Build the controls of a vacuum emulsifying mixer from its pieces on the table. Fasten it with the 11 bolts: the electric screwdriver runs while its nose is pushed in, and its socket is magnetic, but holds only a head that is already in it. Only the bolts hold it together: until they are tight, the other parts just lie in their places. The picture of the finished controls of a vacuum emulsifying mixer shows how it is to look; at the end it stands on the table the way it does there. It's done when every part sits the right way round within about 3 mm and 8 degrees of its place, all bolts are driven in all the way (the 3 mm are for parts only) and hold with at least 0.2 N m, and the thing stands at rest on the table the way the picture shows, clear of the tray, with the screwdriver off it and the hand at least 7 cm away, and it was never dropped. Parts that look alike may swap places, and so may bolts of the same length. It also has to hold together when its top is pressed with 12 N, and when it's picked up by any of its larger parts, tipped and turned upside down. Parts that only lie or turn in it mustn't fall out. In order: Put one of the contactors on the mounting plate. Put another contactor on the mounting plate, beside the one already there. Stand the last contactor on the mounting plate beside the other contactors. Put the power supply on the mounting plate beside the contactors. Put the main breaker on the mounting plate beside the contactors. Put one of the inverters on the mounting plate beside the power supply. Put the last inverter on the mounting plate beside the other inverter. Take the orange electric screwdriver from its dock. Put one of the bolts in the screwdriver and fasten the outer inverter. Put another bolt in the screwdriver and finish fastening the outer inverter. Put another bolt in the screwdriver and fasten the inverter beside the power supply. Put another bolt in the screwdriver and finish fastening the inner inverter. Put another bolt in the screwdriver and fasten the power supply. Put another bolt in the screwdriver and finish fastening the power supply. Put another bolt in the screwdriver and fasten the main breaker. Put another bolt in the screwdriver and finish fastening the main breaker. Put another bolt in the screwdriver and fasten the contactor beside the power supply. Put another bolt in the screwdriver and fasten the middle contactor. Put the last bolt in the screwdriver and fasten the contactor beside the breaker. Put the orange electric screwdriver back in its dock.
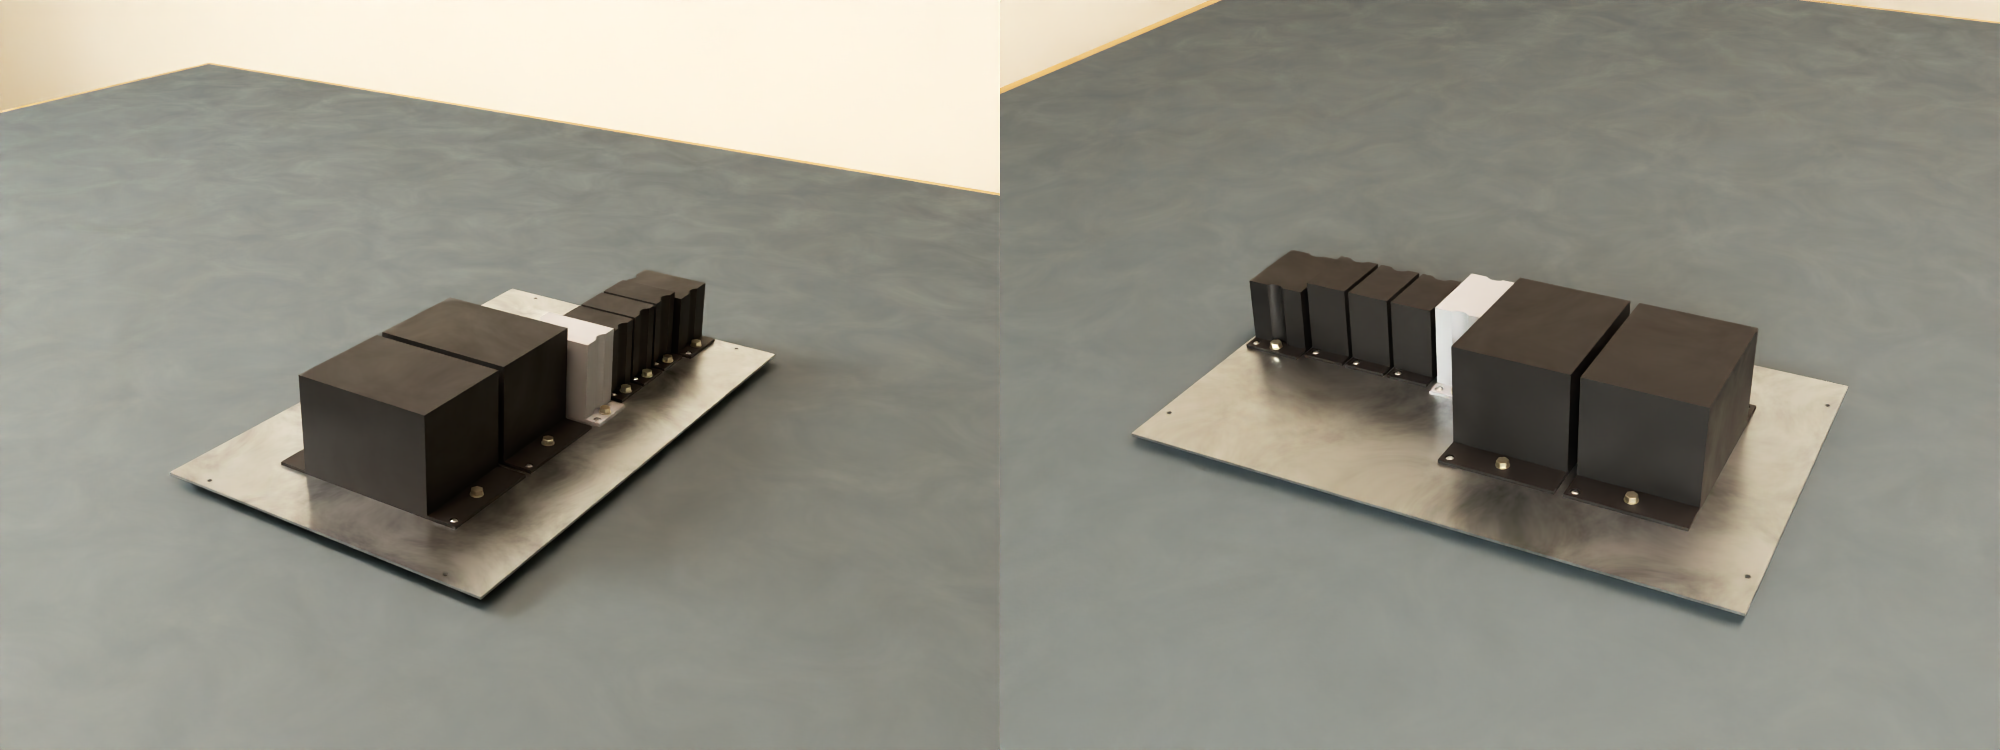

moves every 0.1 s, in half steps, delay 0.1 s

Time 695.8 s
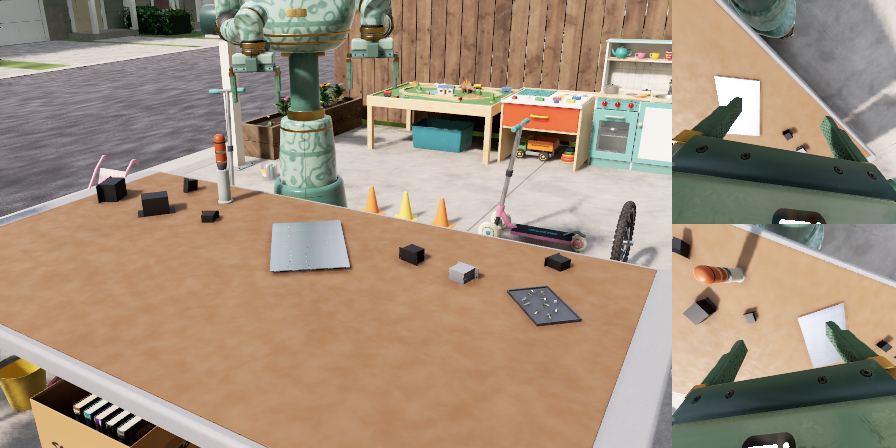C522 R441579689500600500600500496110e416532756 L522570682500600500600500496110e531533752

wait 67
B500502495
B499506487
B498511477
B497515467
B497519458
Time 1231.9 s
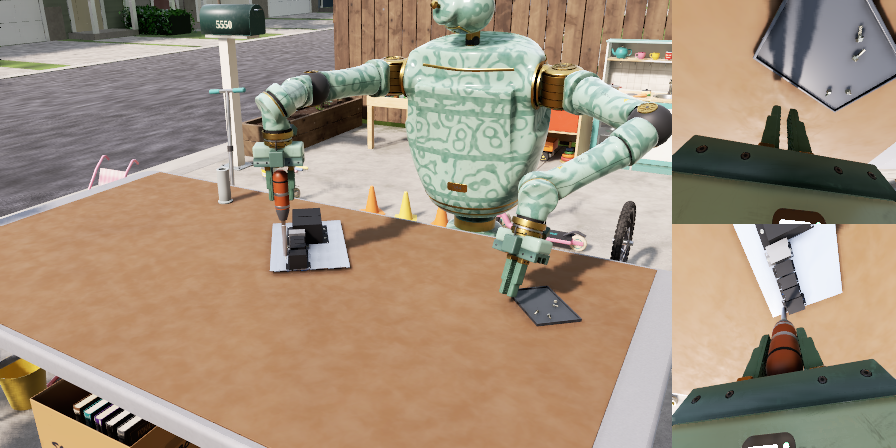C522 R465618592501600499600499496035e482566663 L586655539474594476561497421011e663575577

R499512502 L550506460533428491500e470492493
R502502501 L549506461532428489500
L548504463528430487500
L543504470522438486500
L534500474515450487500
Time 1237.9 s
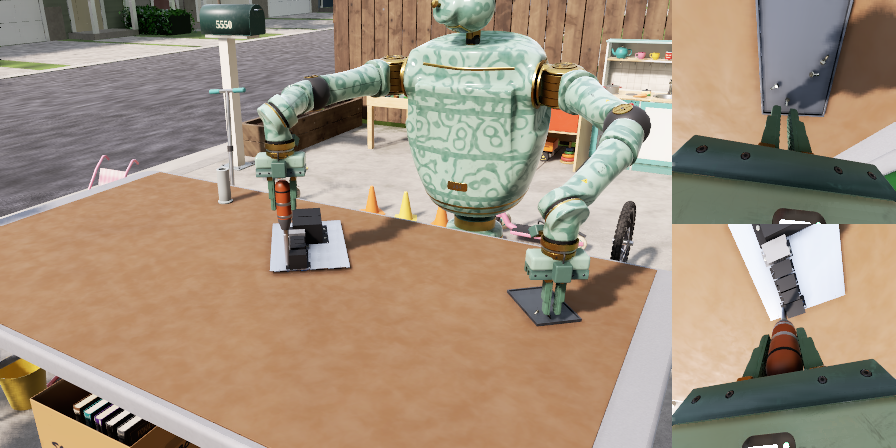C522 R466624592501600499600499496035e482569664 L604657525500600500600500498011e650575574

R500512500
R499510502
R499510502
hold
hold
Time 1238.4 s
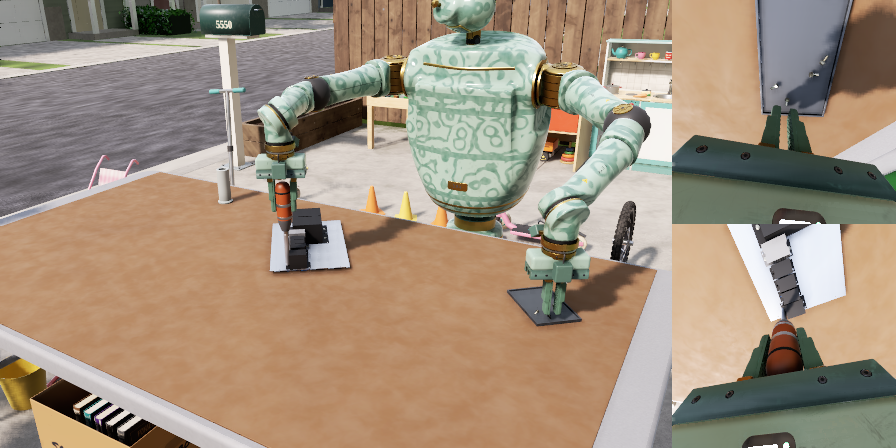C522 R466625592501600499600499496035e482569664 L604657525500600500600500498011e650575574

hold
R500508500
hold
R500510500
hold
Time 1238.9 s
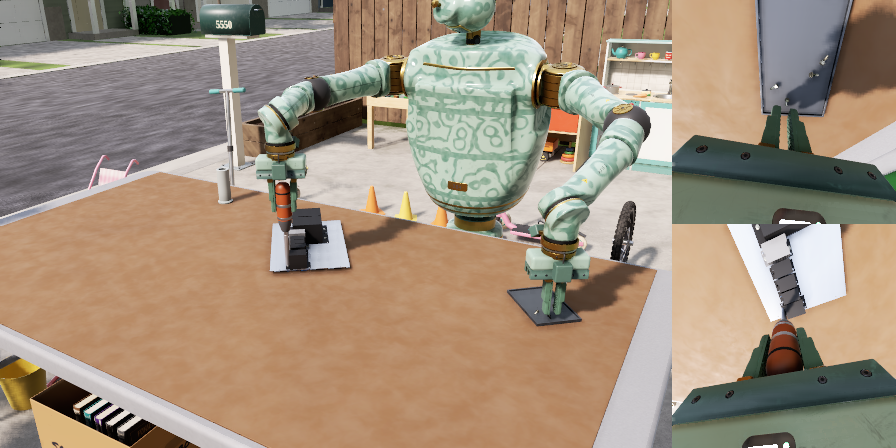C522 R466625592501600499600499496035e482569663 L604657525500600500600500498011e650575574

hold
hold
hold
R499510502
hold
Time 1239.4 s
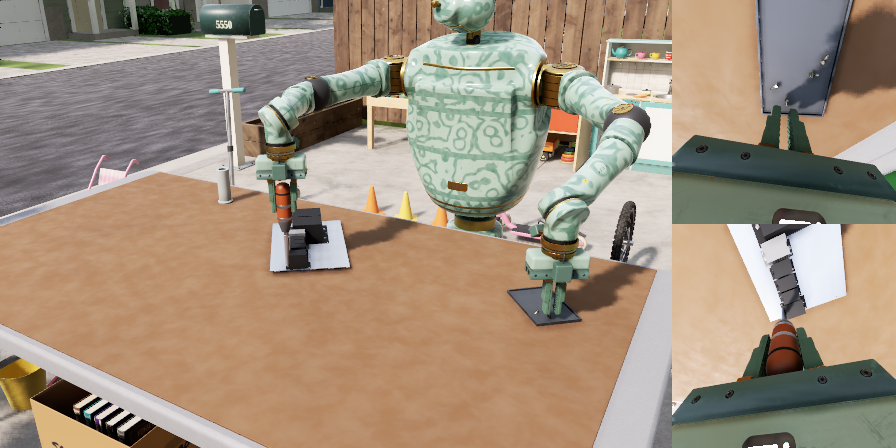C522 R466625592501600499600499496035e482569663 L604657525500600500600500498011e650575574

hold
hold
R500510500
hold
hold
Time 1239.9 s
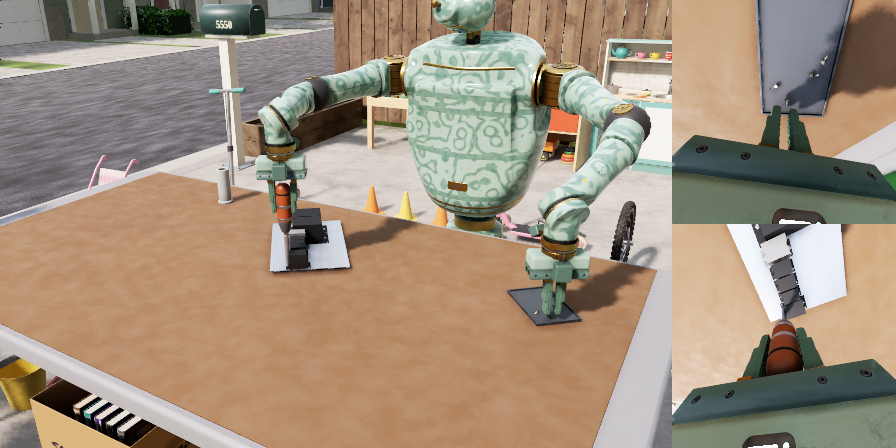C522 R466625592501600499600499496035e482570663 L604657525500600500600500498011e650575574

hold
R499510502
hold
hold
R500510500
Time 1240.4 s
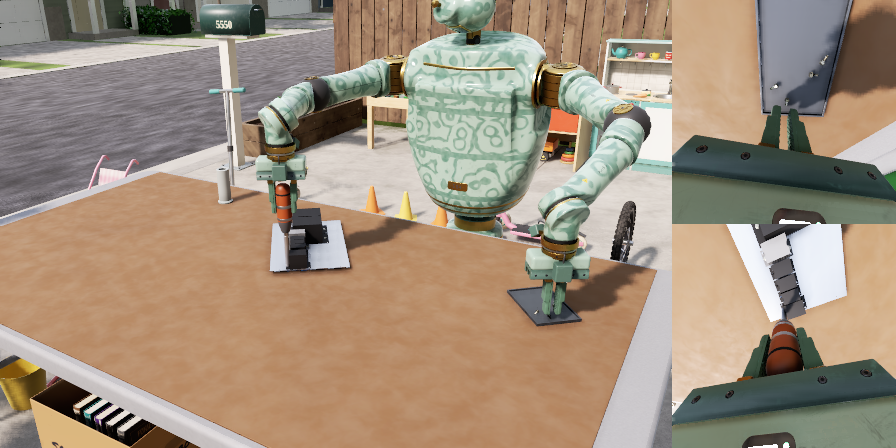C522 R466625592501600499600499496035e482570664 L604657525500600500600500498011e650575574

hold
hold
hold
hold
hold
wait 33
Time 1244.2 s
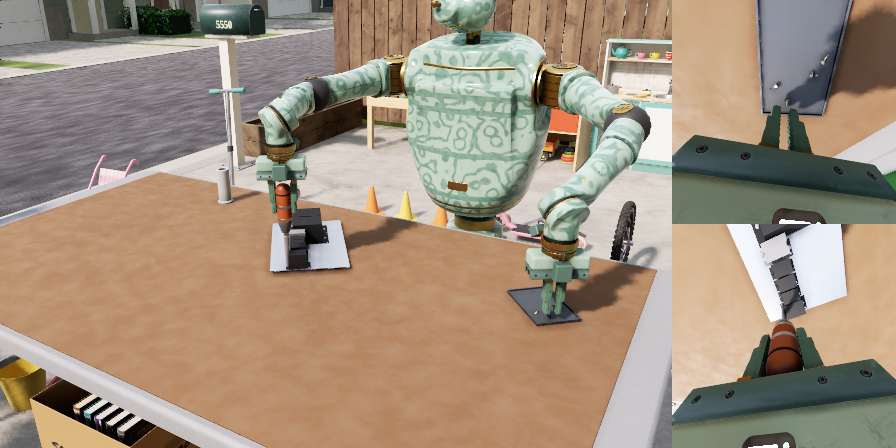C522 R466625592501600499600499496035e482570663 L604657525500600500600500498011e650575574

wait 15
L499502502
R499504502 L500508509500494500500
R499498502 L500516513500490500500
R499492502 L501520512500490500500
R497486501 L503518508
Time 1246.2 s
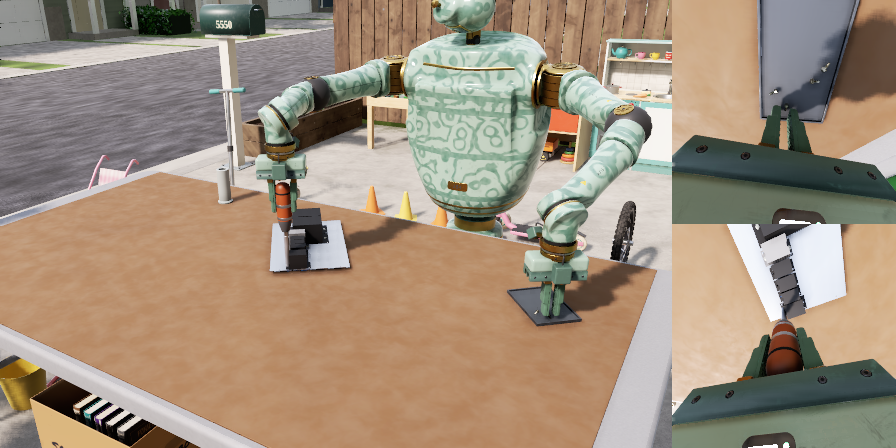C522 R466625592501600499600499496035e482569664 L604660527500600500600500502011e651575574

R497478501 L503510504
R497466501 L502502501500500500496
R500462500 L501498503
R500460500
R500452500 L498500504
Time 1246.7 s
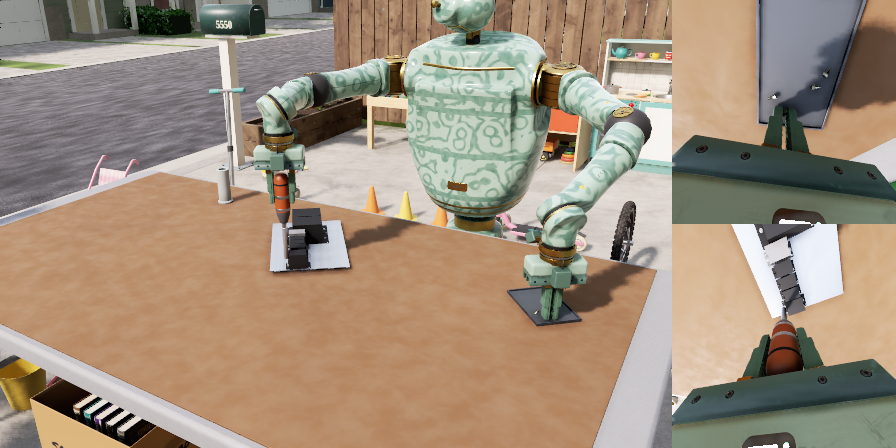C522 R465619592501600499600499496035e482567663 L604662528500600500600500504006e651577575

R501448503 L495498506500500500497
R501458503
R499472502 L499498502500500500504
R500486500
hold
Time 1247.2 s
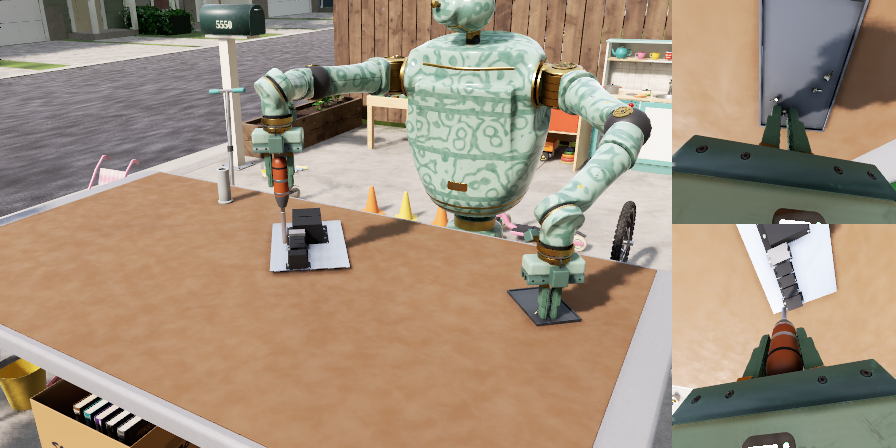C522 R465609592501600499600499496035e483562663 L603661528500600500600500504010e651576575

L501498498
L501498494
L502498492
L502500492
L503502495
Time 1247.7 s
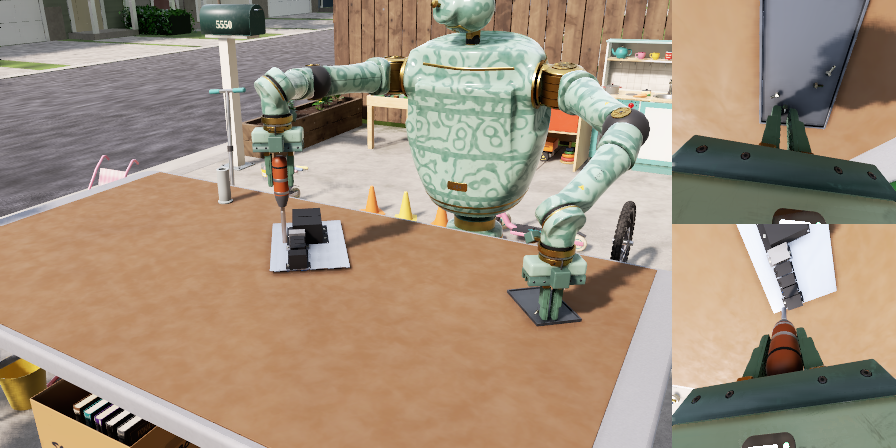C522 R465609592501600499600499496035e483561663 L603661527500600500600500504010e650577574

L501504498
hold
hold
L501500503500500500490
hold
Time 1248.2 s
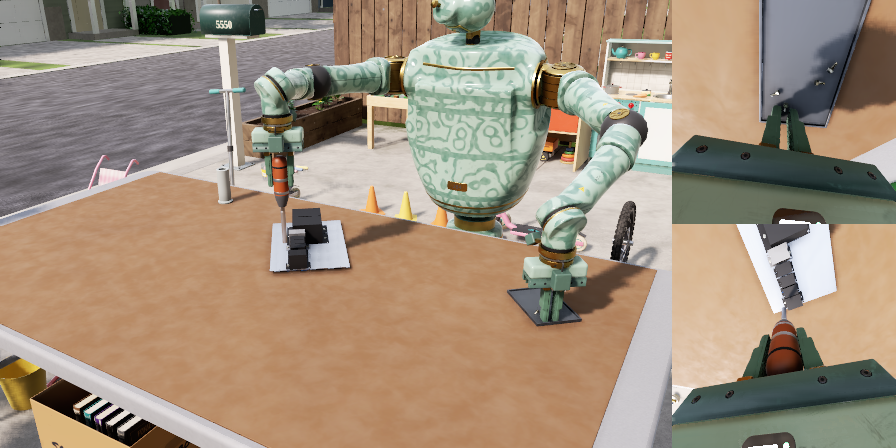C522 R465609592501600499600499496035e483561663 L603662526500600500600500504010e649577574

hold
hold
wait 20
L502494501
L502484501
L497474501497504501500
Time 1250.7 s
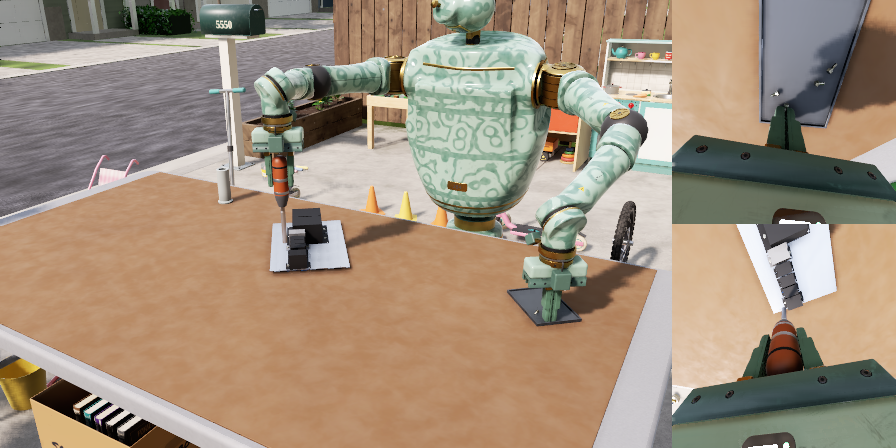C522 R465609592501600499600499496035e483561663 L604662526500600501600500504002e649577574

L493470506496510503500
L485474513493522506500
L475484519489538510500
L463490527482552514500
L456494532478564514500
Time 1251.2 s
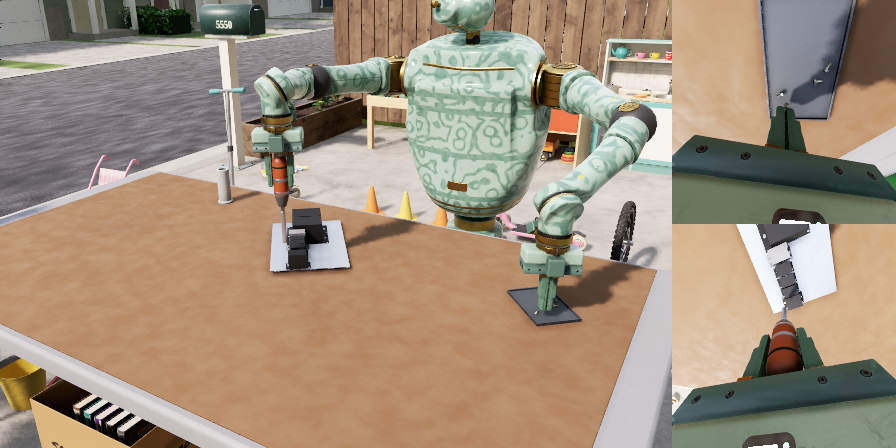C522 R465609592501600499600499496035e483561663 L600656528496600496599504488002e654574575

L452494537474570512500e529498505
L449492538470574512500
L447492537467572509500
L447490537463570507500
L447490537461570504500
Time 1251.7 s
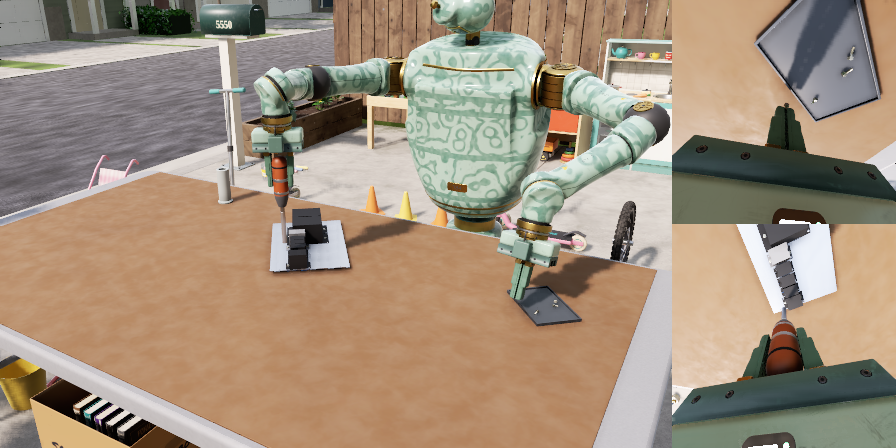C522 R465609592501600499600499496035e483562663 L588655537478595479573502431002e661575576

L449490538457568502500
L451490539454566498500
L451490539453564497500e495508502
R504496502 L451492539452562495500
R508494502499498502500 L449490538448560493500
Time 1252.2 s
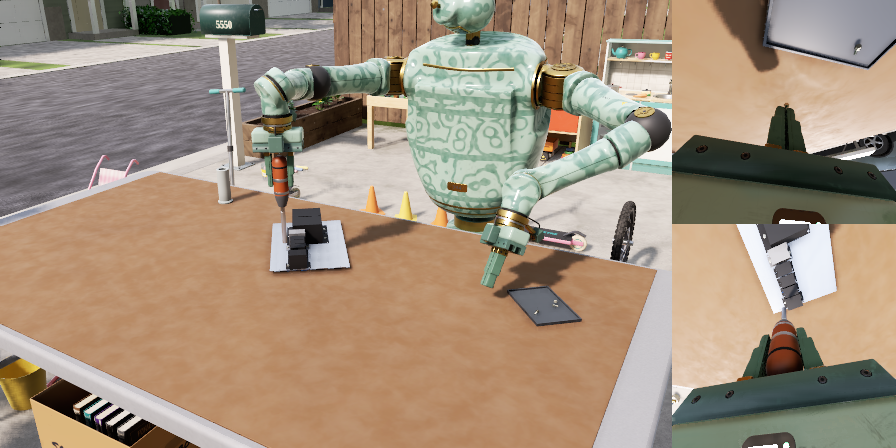C522 R465609592501600499600499496035e483562663 L574652547460584463520469407002e662577577

R518492500500492500500 L451492539445556490500
R529488498500488500500 L450488536442554488500
R546486497500484500500 L449488538440552487500
R559482497500480500500 L449488538439550484500
R570478493500476500500 L451488539437546483500e453516496
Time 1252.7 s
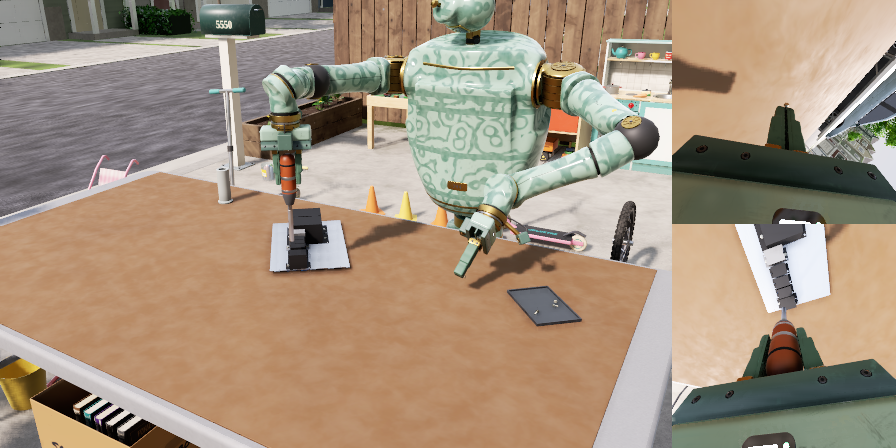C522 R471608592500600499600500504035e482561664 L561650556446567450472429436002e656582576

R577476492500472500500 L452488541436542481500
R581478492501470498500 L452486541434540480500
R581476492501472498500 L452488541431536478500
R579476493500472500500 L453488539431532478500
R579478491498470499500 L453486539430528476500e428514508
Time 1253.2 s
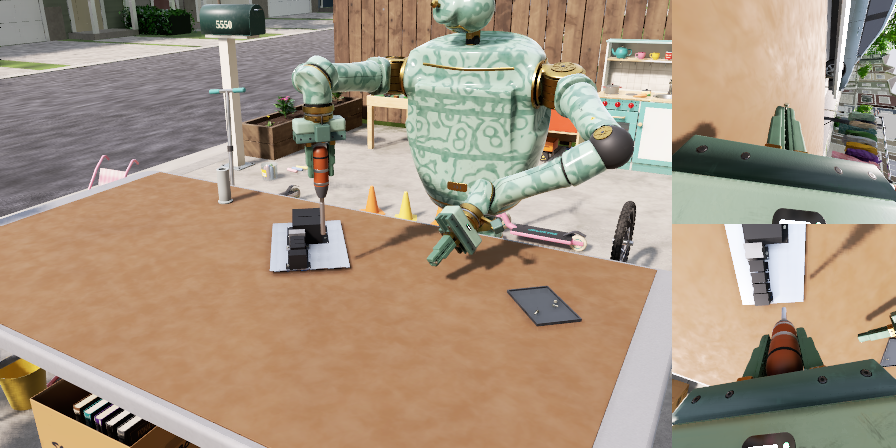C522 R490603590501600499596500528035e484559662 L548647567434545440443418500002e642587576

R579480491498470499500 L453486539428524475500
R579478491500470500500 L452486541428522475500
R578476490500472500500 L453488542429518473500
R577476492500472500500 L453486542427514472500e423516528
R568478492500474500500 L458488538432510475500
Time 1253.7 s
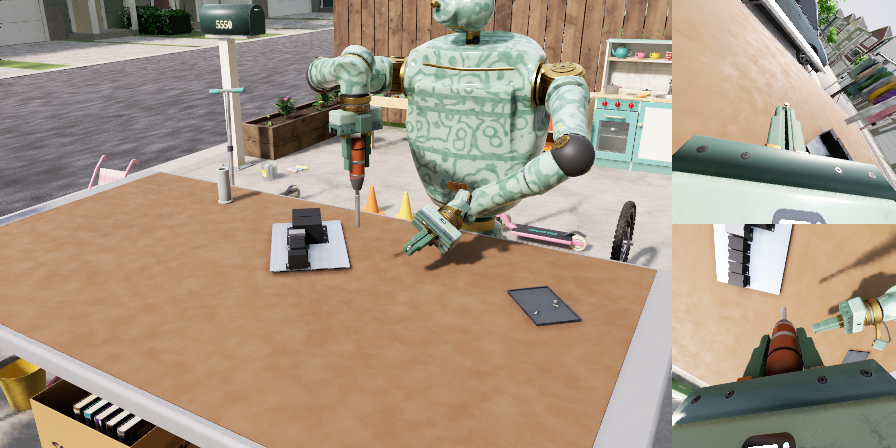C522 R511598587501600499585500552035e491556656 L535644577428520434434453558002e623592580

R561482493501478498500 L461488535440506478500
R547490494501484498500 L475492526455502483500
R535498497500488500500 L485494517472500489500
R522510500498492499500 L492496507485500495500
R513522502
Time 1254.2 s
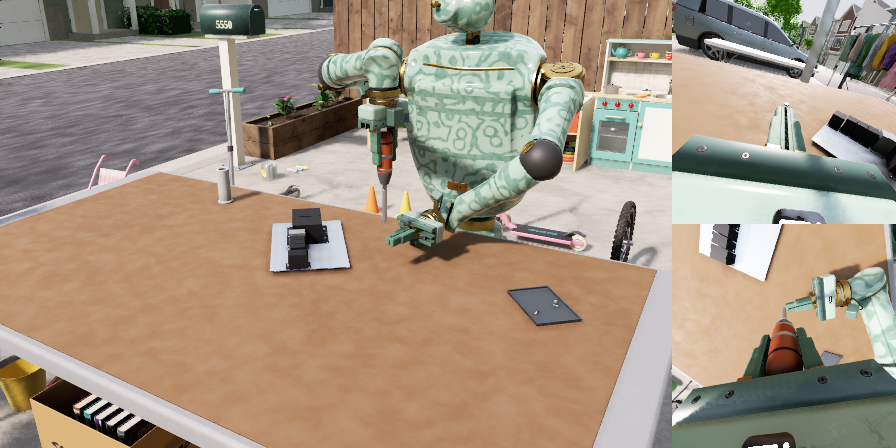C522 R524595585501600500575499566035e498554652 L526642584427501432432497573002e610595586

R504524502
R501516503500500500500 L502498501
R501506503
hold
hold
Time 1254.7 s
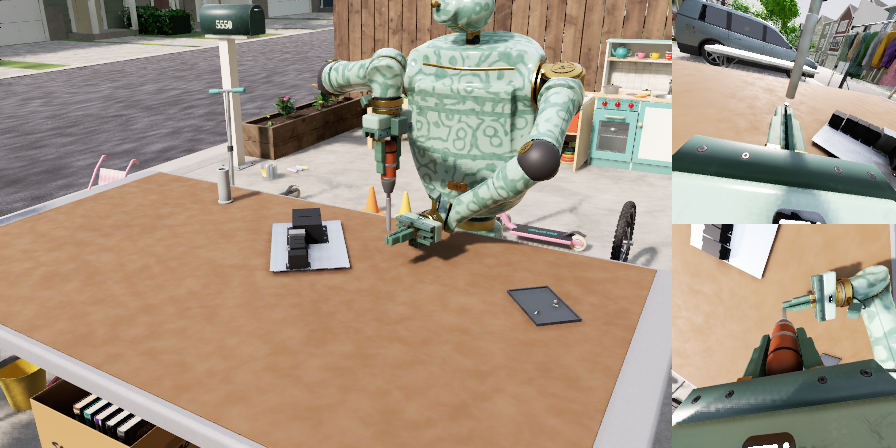C522 R526600586501600499573499568035e497558651 L526642584426500432432500574002e610596586

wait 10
R500500500
R503502499
R503504499
R502504501
R501504503
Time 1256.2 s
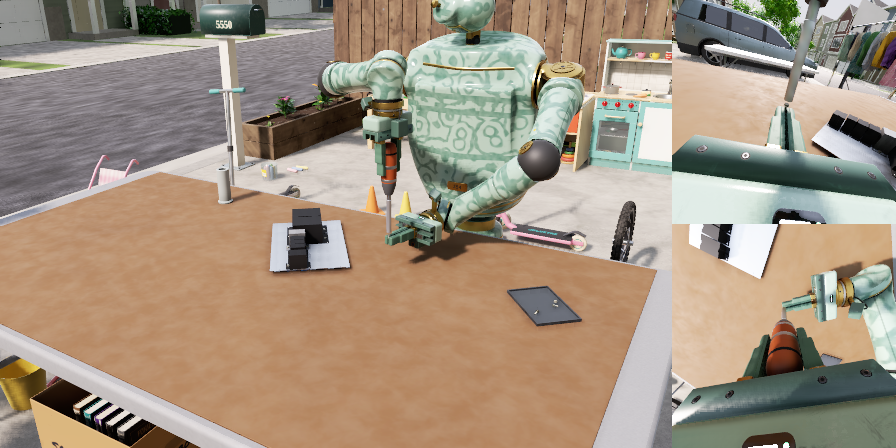C522 R526601585502600499574499568035e497558651 L526642584426500432432500574002e610596586

R501504503
R500502500
R499500497
R497498501
R500498504
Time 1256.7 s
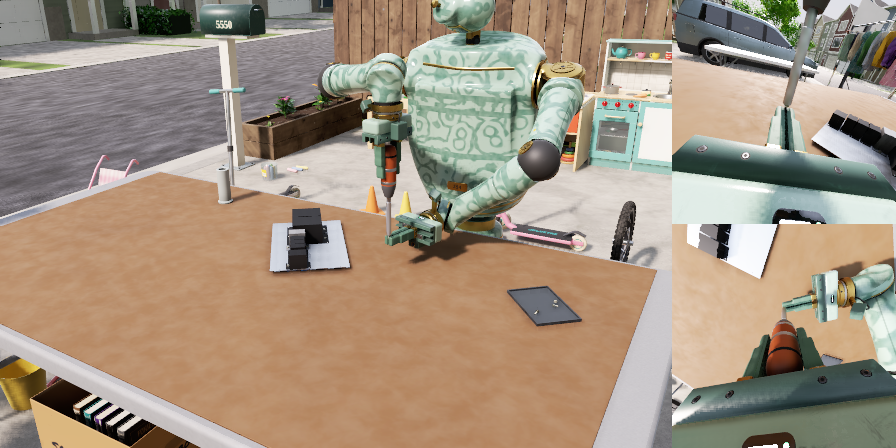C522 R526602585502600500574499568035e497559651 L526642584426500432432500574002e610596586

R502498505
R505498503
hold
R504498497
R501500498500506500500
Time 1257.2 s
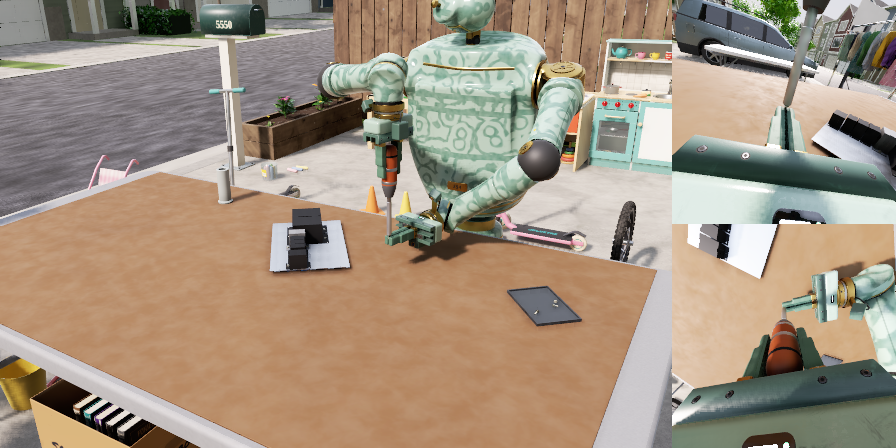C522 R526602585501600499574500568035e497559651 L526642584426500432432500574002e610596586

R499500502500514500500
R498500504500534500500
R499502502500554500500
R501504503499570502500
R503504504499578502500
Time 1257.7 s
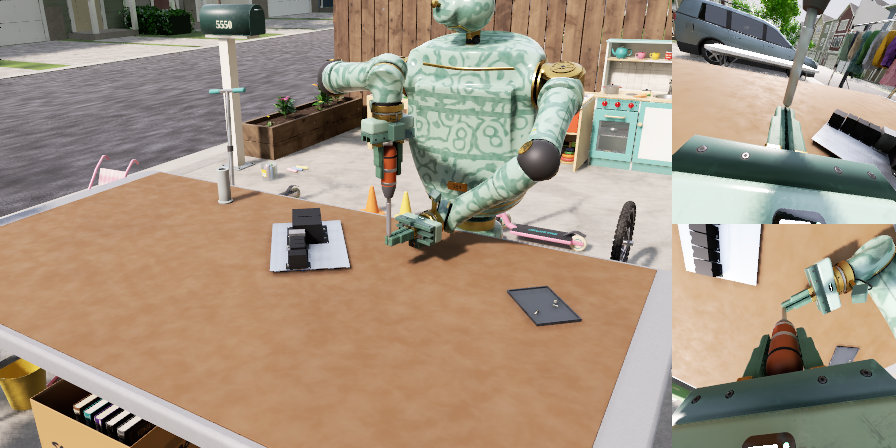C522 R526603585501600499590499543035e497557651 L526642584426501432432500574001e610596586

R501502503499580502500
R501502503500582500500
R502502501500584500500
R502502501500584500500
R502502501500584500500
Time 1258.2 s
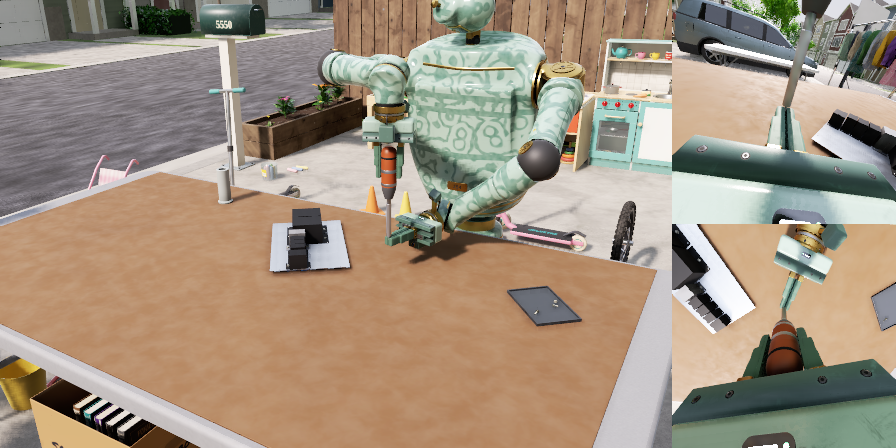C522 R527603585500600499596500471035e497551652 L526642584426501432432500574001e610596586

R502500501500582500500
R502500501500576500500
R501500503502566501500
hold
R501502503500502500500
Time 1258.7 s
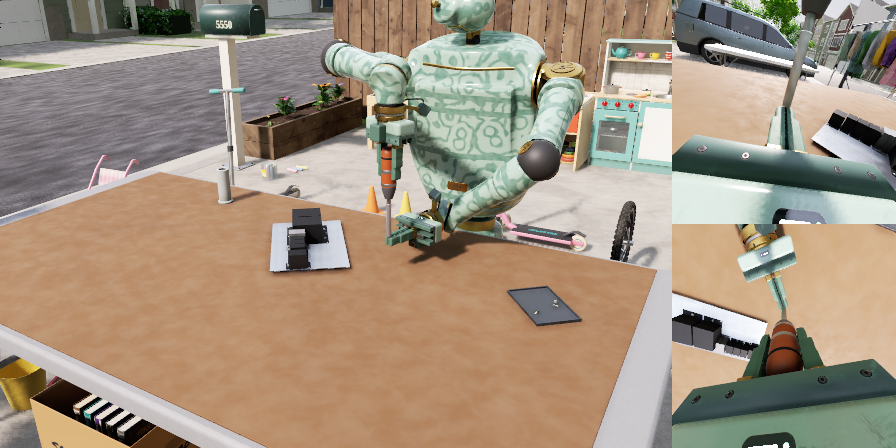C522 R527603585499600499557500418035e499545653 L526642584426501432432500574001e610596586

R501502503500466500500
R501502503502440501500
R499502502502422501500
R499500502500414500500
R499500502500420500500
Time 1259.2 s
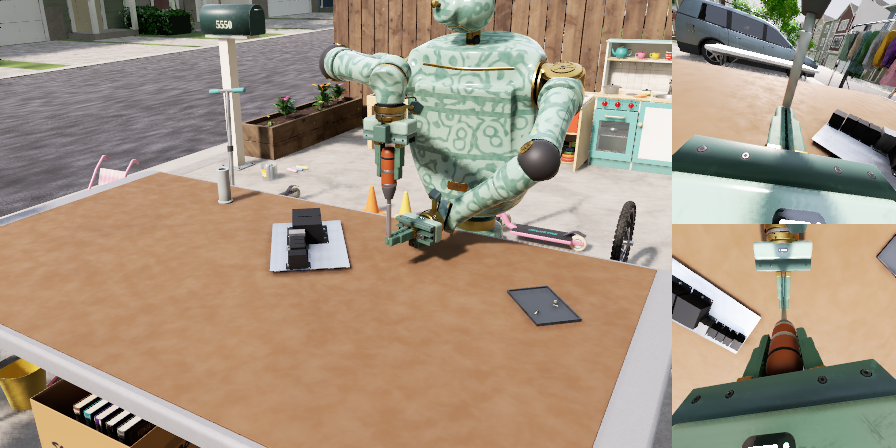C522 R527603585500600499586500449035e498548652 L526642584426501432432500574001e610596586

R501500503500432500500
R502500501500456500500
hold
hold
R501500503500498500500
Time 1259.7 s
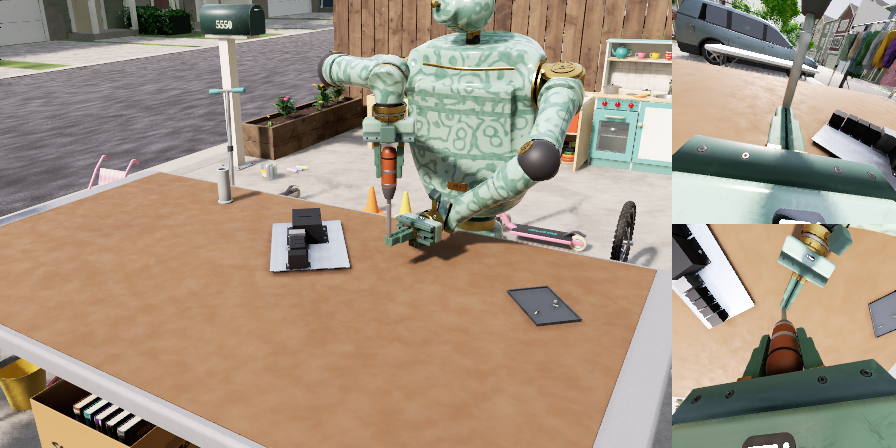C522 R527603585500600499599500486035e497552652 L526642584427501432432500573001e610596586

hold
R500500500500498500500
R500500500500490500500
R499498502500480500500
R501498503500464500500
R499498502500448500500
